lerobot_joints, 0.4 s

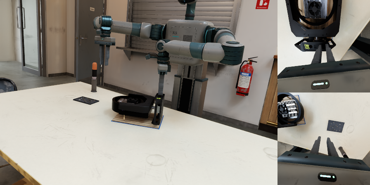R joints 97 62 -92 119 -85 92 47, 516 -340 268, 0 0 -100, 16 -99 0, 27. L joints 80 28 -89 119 -98 92 34, 482 80 160, -4 1 -100, -84 -55 3, 17. Torso joints 734. Base. Camera 1547 690 475, -79 -56 -26, -60 80 8
{"right_j1.pos": 96.9, "right_j2.pos": 62.0, "right_j3.pos": -92.2, "right_j4.pos": 118.6, "right_j5.pos": -85.5, "right_j6.pos": 91.6, "right_j7.pos": 47.4, "right_grip.pos": 21, "left_j1.pos": 79.9, "left_j2.pos": 28.5, "left_j3.pos": -89.0, "left_j4.pos": 118.8, "left_j5.pos": -97.6, "left_j6.pos": 91.5, "left_j7.pos": 33.5, "left_grip.pos": 13, "t1.pos": 733.9, "forward.pos": 0.0, "left.pos": 0.0, "turn_left.pos": 0.0}

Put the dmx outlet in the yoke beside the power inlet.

{"right_j1.pos": 96.9, "right_j2.pos": 62.0, "right_j3.pos": -92.2, "right_j4.pos": 118.7, "right_j5.pos": -85.5, "right_j6.pos": 91.6, "right_j7.pos": 47.4, "right_grip.pos": 21, "left_j1.pos": 79.8, "left_j2.pos": 28.4, "left_j3.pos": -89.1, "left_j4.pos": 118.6, "left_j5.pos": -97.6, "left_j6.pos": 91.5, "left_j7.pos": 33.4, "left_grip.pos": 23, "t1.pos": 733.8, "forward.pos": 0.0, "left.pos": 0.0, "turn_left.pos": 0.0}
